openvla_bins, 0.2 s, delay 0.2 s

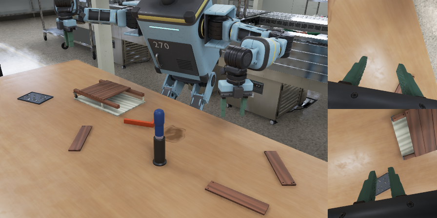R -470 -326 1491, 1 90 44, 70 31 -65, 24. L 250 13 1088, 1 90 44, 100 -5 7, 60. Base. Camera 619, 0 -90 -44

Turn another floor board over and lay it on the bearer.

128 128 128 128 128 128 56 128 128 128 128 128 128 139 126 154 126
